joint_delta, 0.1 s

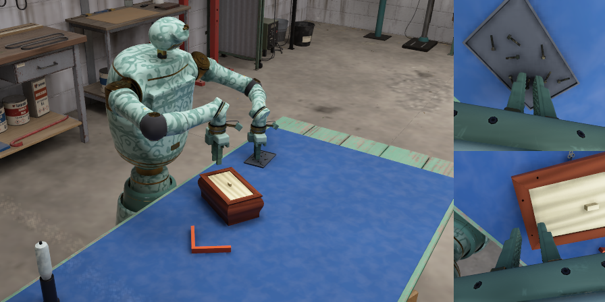R joints 102 30 -94 113 122 -105 55, 437 -91 151, 0 0 -100, 88 -48 0, 25. L joints 58 52 -65 116 100 -112 -39, 426 242 24, -1 1 -100, 72 -69 -1, 12. Torso joints 258. Base. Camera 1428 -1550 1087, -48 75 -45, 83 55 2

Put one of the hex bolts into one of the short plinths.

L492498500495488508492500 B500500500
